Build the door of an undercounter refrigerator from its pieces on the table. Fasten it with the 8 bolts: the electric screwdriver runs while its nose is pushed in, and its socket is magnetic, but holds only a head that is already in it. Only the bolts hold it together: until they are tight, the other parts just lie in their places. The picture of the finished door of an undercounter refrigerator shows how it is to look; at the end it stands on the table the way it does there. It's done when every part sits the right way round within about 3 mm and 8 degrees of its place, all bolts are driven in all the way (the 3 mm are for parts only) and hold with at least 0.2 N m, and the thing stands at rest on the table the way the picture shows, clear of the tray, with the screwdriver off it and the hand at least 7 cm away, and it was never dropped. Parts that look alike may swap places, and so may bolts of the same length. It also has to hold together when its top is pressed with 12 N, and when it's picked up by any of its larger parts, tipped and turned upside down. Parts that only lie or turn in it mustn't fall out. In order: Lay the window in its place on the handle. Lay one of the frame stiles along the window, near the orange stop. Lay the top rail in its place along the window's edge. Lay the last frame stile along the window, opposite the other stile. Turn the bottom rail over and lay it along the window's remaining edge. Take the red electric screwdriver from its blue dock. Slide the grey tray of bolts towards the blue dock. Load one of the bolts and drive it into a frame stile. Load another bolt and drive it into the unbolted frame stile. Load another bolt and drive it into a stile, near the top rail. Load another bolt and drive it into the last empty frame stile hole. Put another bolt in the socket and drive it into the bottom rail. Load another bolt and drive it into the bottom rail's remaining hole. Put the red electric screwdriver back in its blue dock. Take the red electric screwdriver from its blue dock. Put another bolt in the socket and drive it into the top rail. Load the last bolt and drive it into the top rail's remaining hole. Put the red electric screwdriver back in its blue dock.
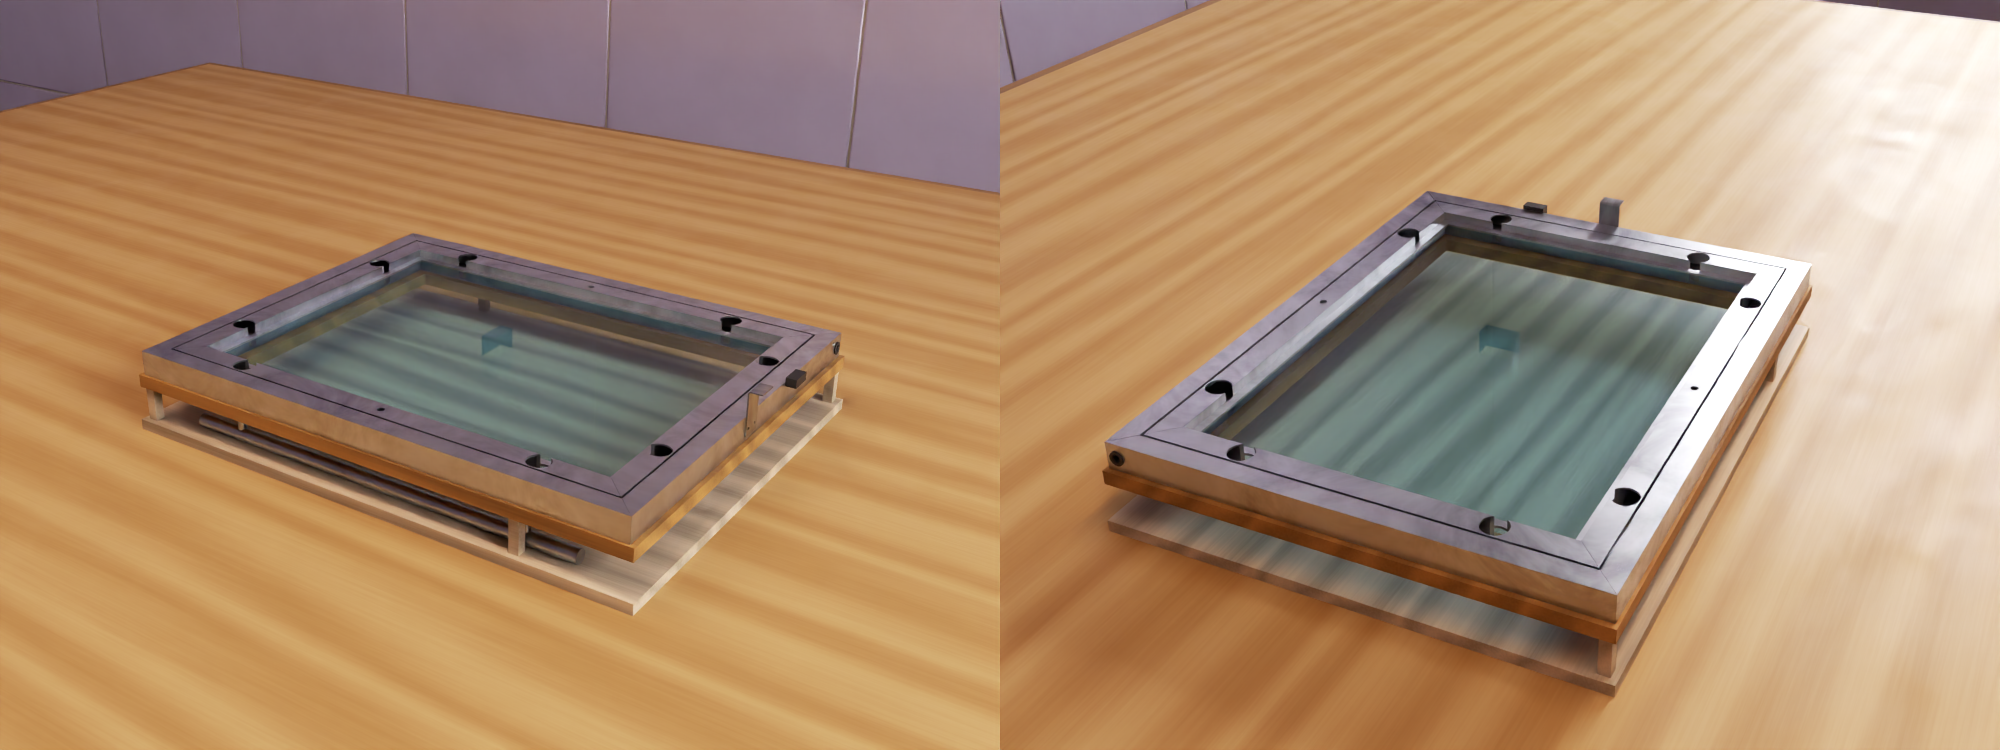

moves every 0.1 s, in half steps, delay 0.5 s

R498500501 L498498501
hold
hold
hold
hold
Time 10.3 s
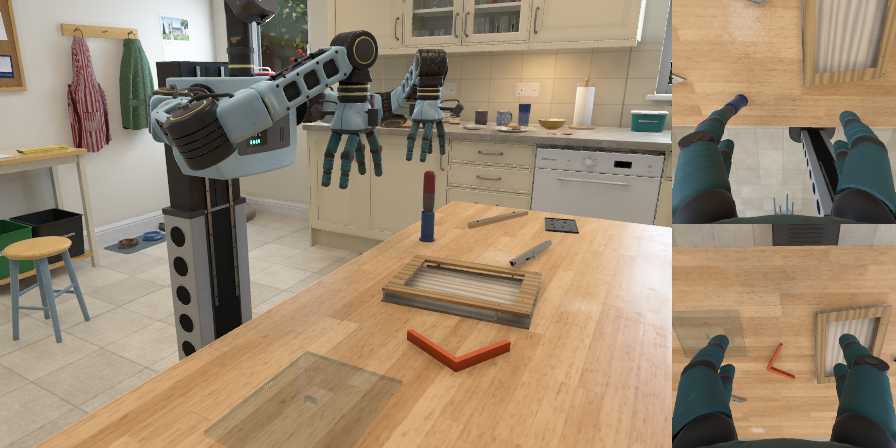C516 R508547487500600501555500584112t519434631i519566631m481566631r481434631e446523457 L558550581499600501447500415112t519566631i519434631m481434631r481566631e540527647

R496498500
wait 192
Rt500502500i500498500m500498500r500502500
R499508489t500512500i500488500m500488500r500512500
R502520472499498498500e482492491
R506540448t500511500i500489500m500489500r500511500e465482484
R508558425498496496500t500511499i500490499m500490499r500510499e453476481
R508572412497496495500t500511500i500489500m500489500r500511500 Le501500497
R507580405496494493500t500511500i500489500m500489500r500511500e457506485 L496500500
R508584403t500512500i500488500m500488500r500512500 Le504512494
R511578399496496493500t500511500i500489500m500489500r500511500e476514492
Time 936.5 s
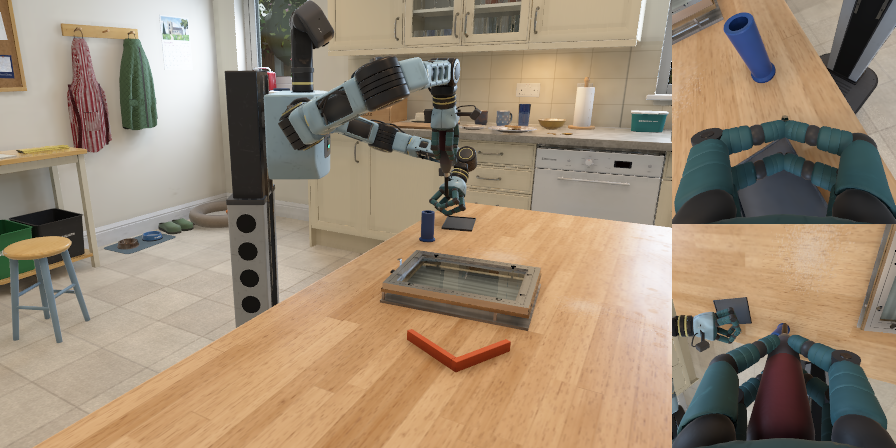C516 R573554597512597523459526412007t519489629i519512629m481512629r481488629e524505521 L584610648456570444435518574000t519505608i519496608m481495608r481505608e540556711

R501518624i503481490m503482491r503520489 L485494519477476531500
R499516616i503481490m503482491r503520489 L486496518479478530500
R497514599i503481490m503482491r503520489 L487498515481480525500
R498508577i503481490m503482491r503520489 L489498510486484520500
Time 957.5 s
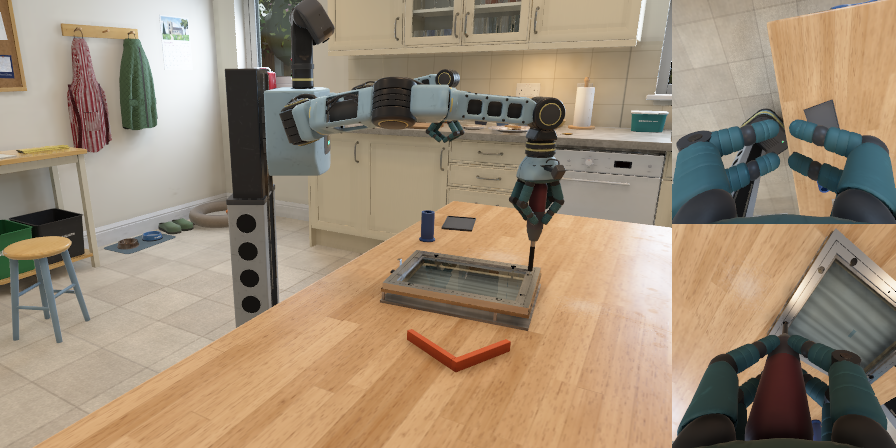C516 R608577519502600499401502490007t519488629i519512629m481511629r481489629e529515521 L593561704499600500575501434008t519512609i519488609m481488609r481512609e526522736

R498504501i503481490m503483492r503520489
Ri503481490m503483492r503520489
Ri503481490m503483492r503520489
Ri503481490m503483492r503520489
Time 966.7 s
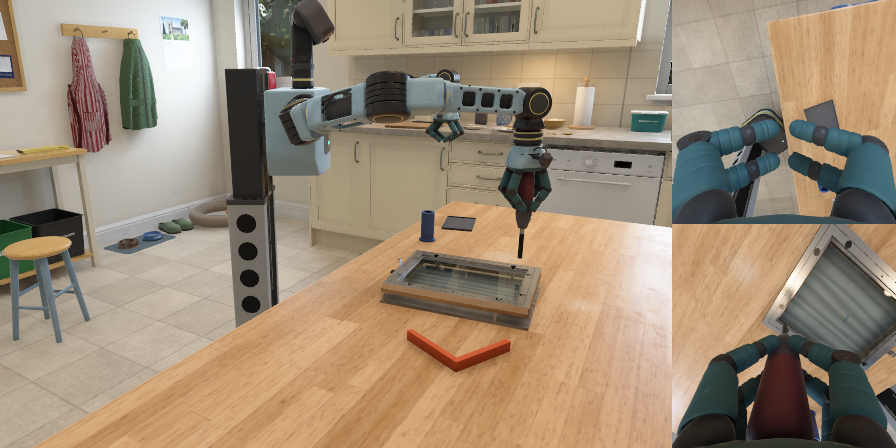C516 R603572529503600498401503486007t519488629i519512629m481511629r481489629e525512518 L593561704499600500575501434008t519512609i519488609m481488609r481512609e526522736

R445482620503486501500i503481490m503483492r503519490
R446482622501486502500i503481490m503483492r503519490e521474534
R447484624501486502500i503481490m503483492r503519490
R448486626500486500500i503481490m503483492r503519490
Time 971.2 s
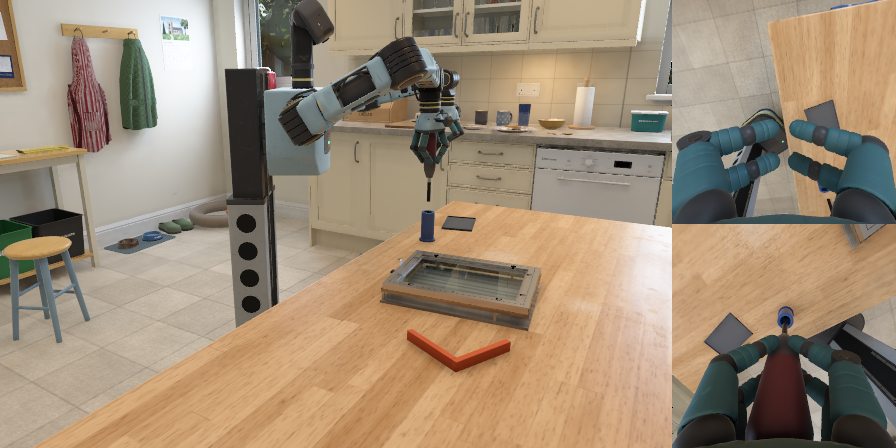C516 R567561619503600500412503453007t519488629i519511629m481511629r481489629e536495548 L593561704499600499575500434008t519512609i519488609m481488609r481512609e526522736

R498526496i503481490m503483492r503519490
R498546496i503481490m503483492r503519490
R498558496i503481490m503483492r503519490
R497570499i503481490m503483492r503519490
R498578501500500500500i503481490m503483492r503519490
R498576501i503481490m503483492r503519490e516528514
R499572498i503481490m503483492r503519490
R496556497i503481490m503483492r503519490
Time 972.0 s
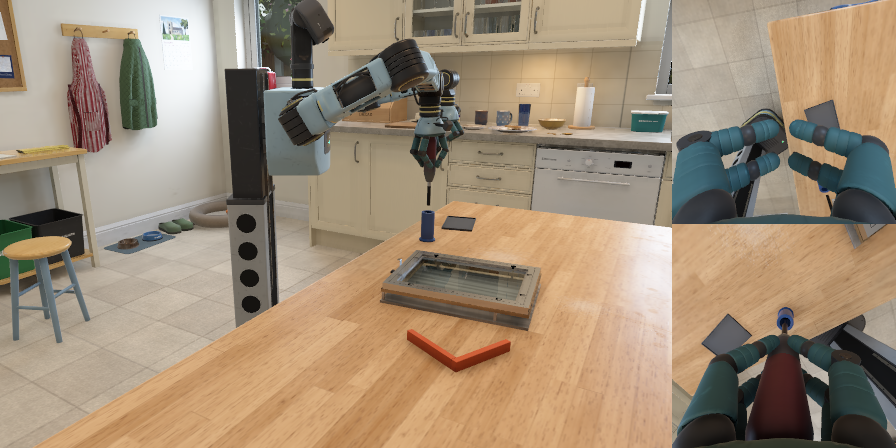C516 R567565619503600500412502453007t519488629i519511629m481511629r481489629e537497548 L593561704499600499575500434008t519512609i519488609m481488609r481512609e526522736

R496540497i503481490m503483492r503519490
R495528498i503481490m503483492r503519490
R495520498i503481490m503483492r503519490
R496512497i503481490m503483492r503519490
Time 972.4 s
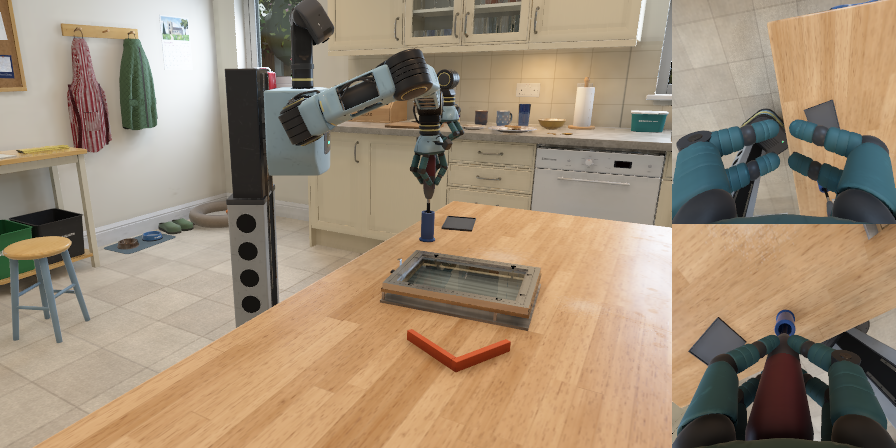C516 R567578619503600499412502453007t519488629i519511629m481511629r481489629e540502549 L593561704499600499575500434008t519512609i519488609m481488609r481512609e526522736

Ri503481490m503483492r503519490
R497500499i503481490m503483492r503519490
Ri503481490m503483492r503519490
Ri503481490m503483492r503519490
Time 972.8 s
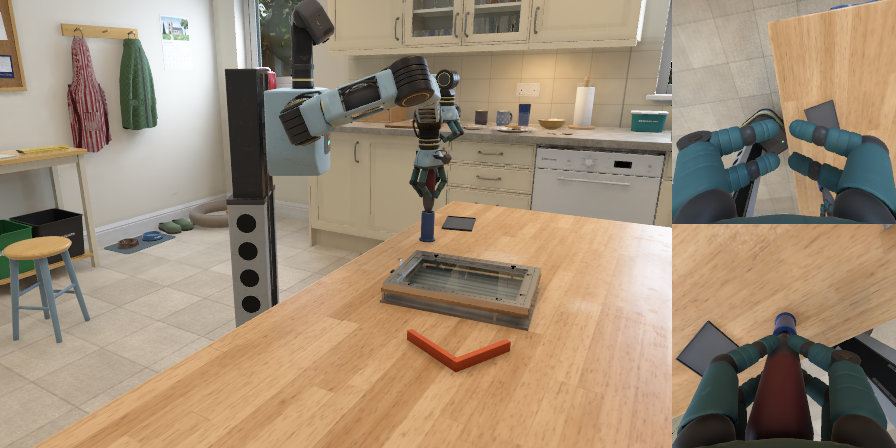C516 R567587619503600500412502453007t519488629i519511629m481511629r481489629e541505551 L593561704499600499575500434008t519512609i519488609m481488609r481512609e526522736

Ri503481490m503483492r503519490
R497500499t499506498i502488495m502490496r502512495
Rt500501499i500498499m500498499r500502499
Rt500498500i500502500m500502500r500498500
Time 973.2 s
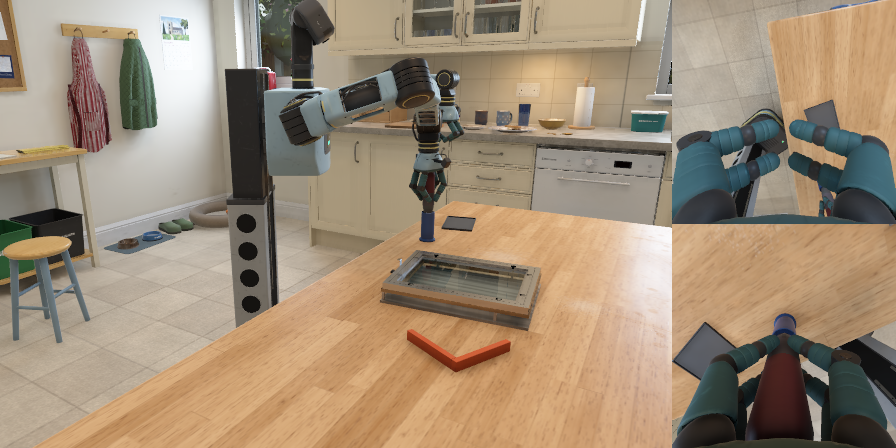C516 R567589619503600499412502453007t519488629i519511629m481511629r481489629e542506551 L593561704499600499575500434008t519512609i519488609m481488609r481512609e526522736

Rt500496500i500504500m500504500r500496500
Rt499491500i500509500m500509500r500492500
Rt499479501i500521501m500521501r500480501
Rt499477501i500523501m500524501r500477501
Rt500486501i500515501m500514501r500485501
Rt500497501i500505501m500505501r500495501
hold
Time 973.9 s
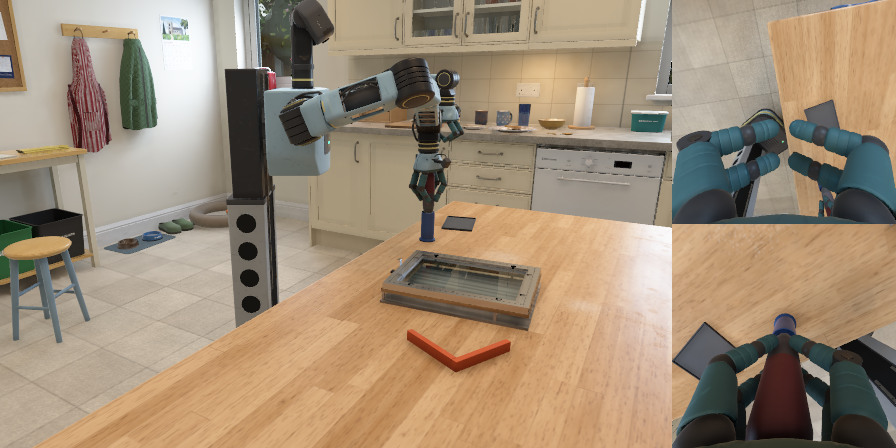C516 R567589619503600499412502453011t519486629i519513629m481513629r481486629e542506551 L593561704499600499575500434008t519512609i519488609m481488609r481512609e526522736

Ri500498500
Rr500501500
Rt500501500
hold
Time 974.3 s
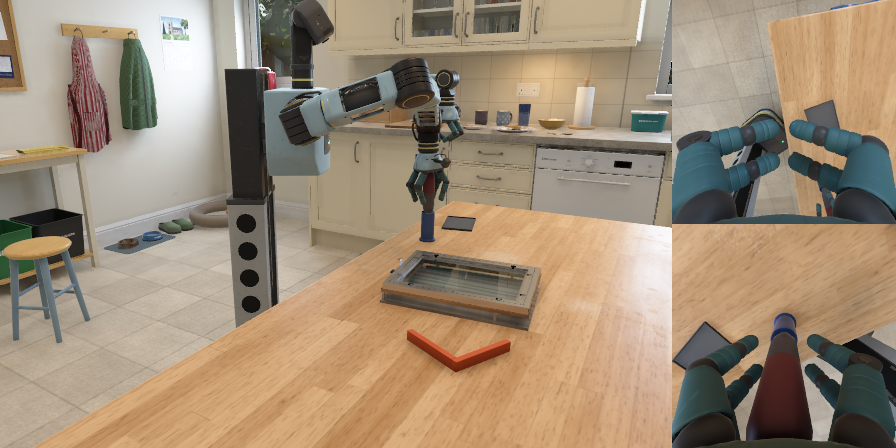C516 R567589619503600500412502453053t519464630i519534631m481534630r481466631e542506551 L593561704499600499575500434008t519512609i519488609m481488609r481512609e526522736

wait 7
R496488497
R496468497
R499442498
R501418497
R500400496
R497392495
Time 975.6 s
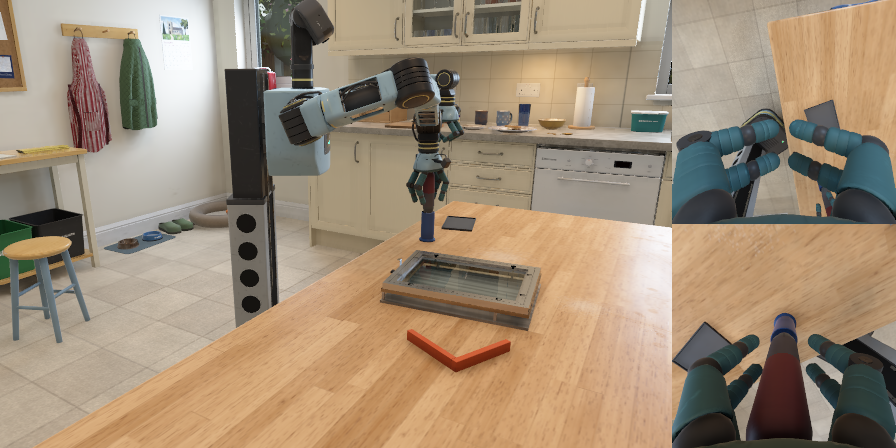C516 R567589619503600500412502453050t519467631i519533631m481533631r481467631e542506551 L593561704499600499575500434008t519512609i519488609m481488609r481512609e526522736

R497400495e479460494
R496418495
R496442497
R497468499
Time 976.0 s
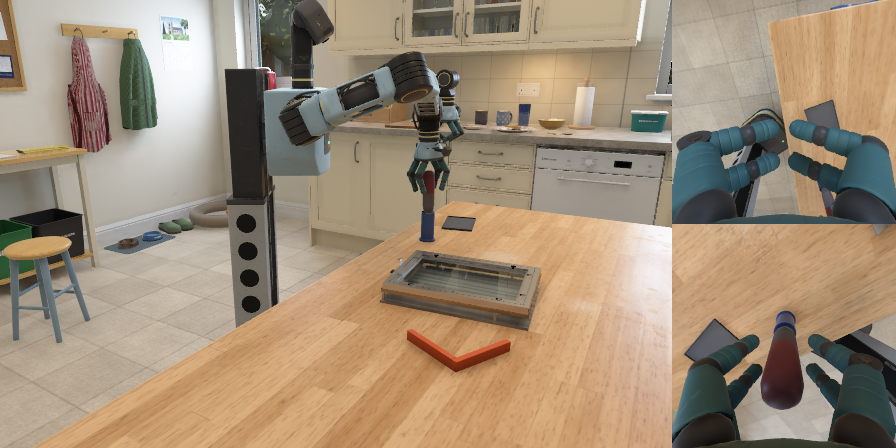C516 R567579619503600500412503453050t519467631i519533631m481533631r481467631e540503549 L593561704499600499575500434008t519512609i519488609m481488609r481512609e526522736

hold
hold
hold
hold
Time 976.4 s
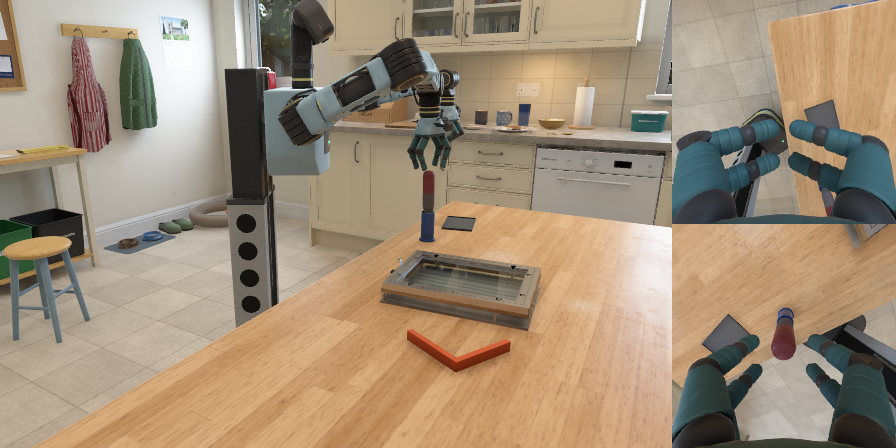C516 R567563619503600500412503453050t519467631i519533631m481533631r481467631e536496548 L593561704499600499575500434008t519512609i519488609m481488609r481512609e526522736

hold
hold
hold
hold
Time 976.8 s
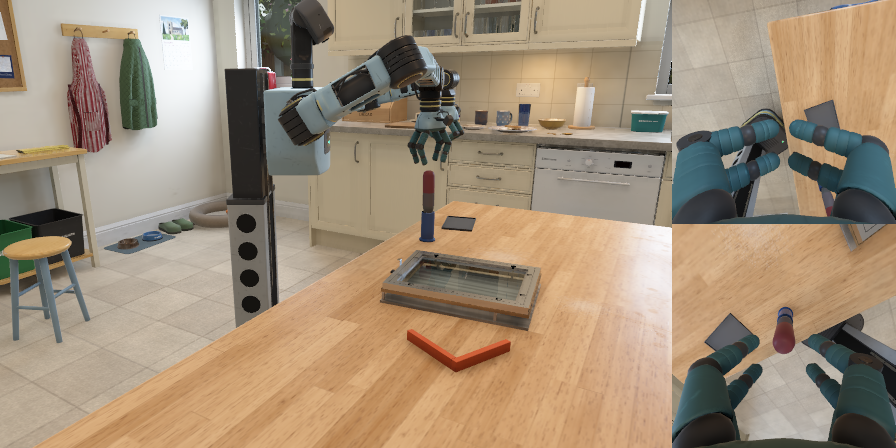C516 R567560619503600500412502453050t519467631i519533631m481533631r481467631e536495548 L593561704499600499575500434008t519512609i519488609m481488609r481512609e526522736

hold
hold
hold
hold
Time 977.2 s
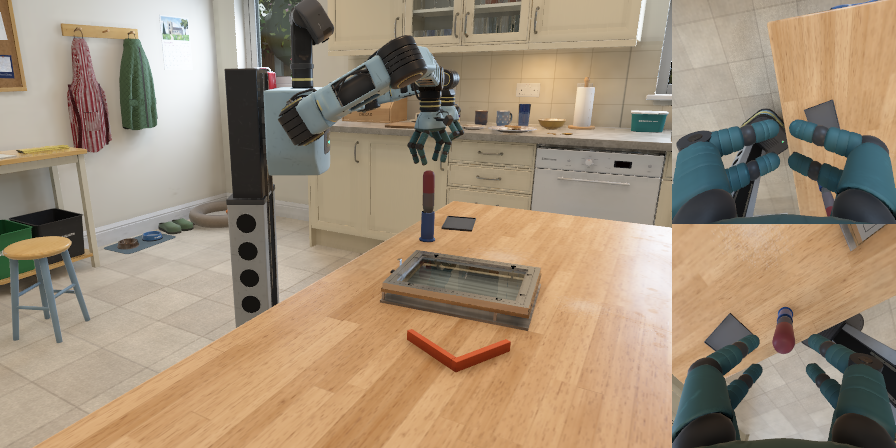C516 R567560619503600500412502453050t519467631i519533631m481533631r481467631e536495548 L593561704499600499575500434008t519512609i519488609m481488609r481512609e526522736

hold
hold
hold
hold
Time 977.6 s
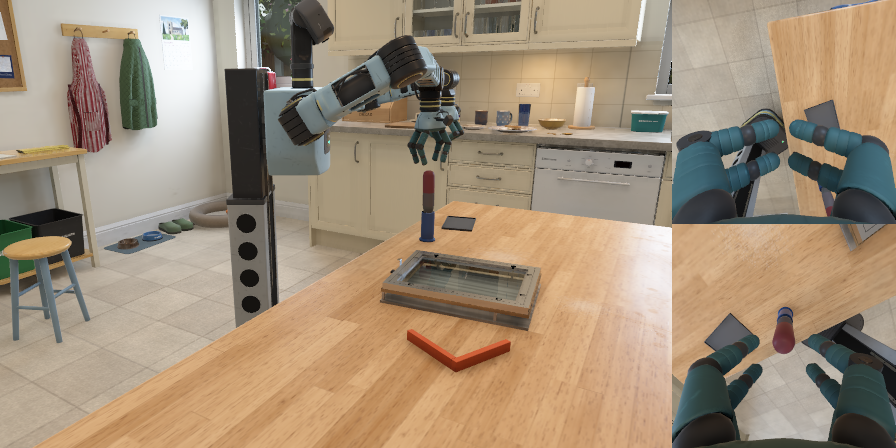C516 R567560619503600500412502453050t519467631i519533631m481533631r481467631e536495548 L593561704499600499575500434008t519512609i519488609m481488609r481512609e526522736

done
